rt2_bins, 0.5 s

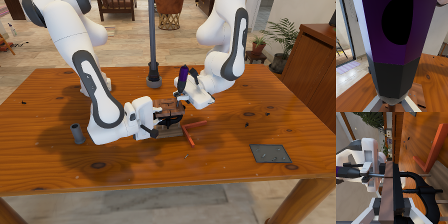R 473 18 133, -40 92 0, 0 0 -100, 34. L 444 97 207, 41 -91 -4, -91 -41 7, 11. Camera 1118 3 669, -78 6 -63, 7 100 1

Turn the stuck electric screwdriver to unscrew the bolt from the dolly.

0 128 128 128 128 128 128 251 128 128 128 129 129 129 160
